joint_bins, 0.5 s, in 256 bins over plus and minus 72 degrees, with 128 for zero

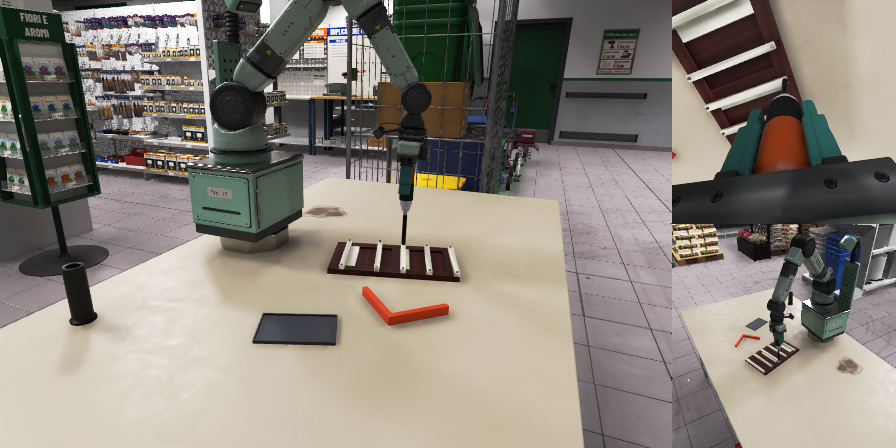R joints -16 35 1 113 0 35 10, 410 98 179, -6 0 -100, -12 99 1, 36. Camera 700 -980 450, -39 86 -32, 91 41 0

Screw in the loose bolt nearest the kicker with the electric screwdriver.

128 128 128 128 128 128 128 4
